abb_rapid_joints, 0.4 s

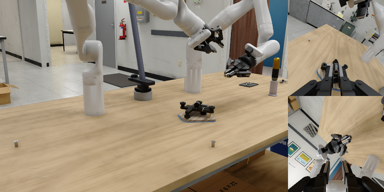R joints -33 50 -81 107 -4 27 112, 450 28 1077, 0 87 -50, -71 -35 -61, 26. L joints -34 49 -24 116 -60 64 127, 440 149 952, 0 -96 -29, -89 -13 45, 9. Camera 1216 -934 1189, -76 59 -26, 61 79 0
T_ROB_R: MoveAbsJ [-33.0,50.2,-80.9,106.5,-4.3,26.6,112.3], vmax, fine, tool0;
T_ROB_R: g_MoveTo 26.2;
T_ROB_L: MoveAbsJ [-33.8,49.3,-24.4,115.7,-60.3,63.7,127.3], vmax, fine, tool0;
T_ROB_L: g_MoveTo 9.3;

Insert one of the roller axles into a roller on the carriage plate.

T_ROB_R: MoveAbsJ [-33.0,50.3,-80.9,106.5,-4.3,26.6,112.4], vmax, fine, tool0;
T_ROB_L: MoveAbsJ [-35.8,60.5,-27.6,113.7,-63.9,72.6,128.0], vmax, fine, tool0;
T_ROB_L: g_MoveTo 0.0;
